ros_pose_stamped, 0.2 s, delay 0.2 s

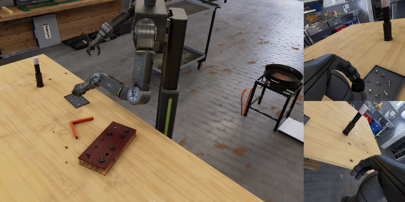R 403 -293 902, 0 0 -100, 97 26 0, 42, tips 12 12 104, 20 67 105, 5 67 105, -8 34 55, -18 33 50. L 438 113 837, 21 -37 -91, -96 -27 -11, 27, tips 13 -18 104, 20 -57 106, 6 -58 105, -8 -34 52, -18 -34 47. Base. Camera 122 1521 1787, -7 -82 -57, -100 3 8
right_pose: {position: {x: 0.4032, y: -0.2926, z: 0.9017}, orientation: {x: -0.609, y: -0.793, z: 0.000, w: 0.002}}
right_gripper: {position: 0.0424}
right_thumb: {thumb_x: 0.0123, thumb_y: 0.0119, thumb_z: 0.1044}
right_index: {index_x: 0.0201, index_y: 0.0668, index_z: 0.1051}
right_middle: {middle_x: 0.0053, middle_y: 0.0670, middle_z: 0.1049}
right_ring: {ring_x: -0.0079, ring_y: 0.0339, ring_z: 0.0550}
right_little: {little_x: -0.0179, little_y: 0.0327, little_z: 0.0499}
left_pose: {position: {x: 0.4384, y: 0.1126, z: 0.8372}, orientation: {x: 0.772, y: -0.597, z: 0.199, w: 0.085}}
left_gripper: {position: 0.0274}
left_thumb: {thumb_x: 0.0135, thumb_y: -0.0175, thumb_z: 0.1044}
left_index: {index_x: 0.0197, index_y: -0.0569, index_z: 0.1056}
left_middle: {middle_x: 0.0056, middle_y: -0.0581, middle_z: 0.1054}
left_ring: {ring_x: -0.0083, ring_y: -0.0339, ring_z: 0.0519}
left_little: {little_x: -0.0176, little_y: -0.0337, little_z: 0.0469}
base: {forward: 0.0000, left: 0.0000, turn_left: 0.000}

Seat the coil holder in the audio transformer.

right_pose: {position: {x: 0.4030, y: -0.2925, z: 0.9018}, orientation: {x: -0.609, y: -0.793, z: 0.001, w: 0.002}}
right_gripper: {position: 0.0422}
right_thumb: {thumb_x: 0.0124, thumb_y: 0.0117, thumb_z: 0.1044}
right_middle: {middle_x: 0.0052, middle_y: 0.0671, middle_z: 0.1049}
right_ring: {ring_x: -0.0079, ring_y: 0.0340, ring_z: 0.0551}
right_little: {little_x: -0.0178, little_y: 0.0326, little_z: 0.0499}
left_pose: {position: {x: 0.4143, y: 0.2158, z: 0.8419}, orientation: {x: 0.718, y: -0.674, z: 0.160, w: 0.068}}
left_gripper: {position: 0.0125}
left_thumb: {thumb_x: 0.0133, thumb_y: -0.0218, thumb_z: 0.1037}
left_index: {index_x: 0.0193, index_y: -0.0548, index_z: 0.1052}
left_middle: {middle_x: 0.0056, middle_y: -0.0561, middle_z: 0.1049}
left_little: {little_x: -0.0181, little_y: -0.0337, little_z: 0.0462}
base: {forward: 0.0000, left: -0.0001, turn_left: 0.000}
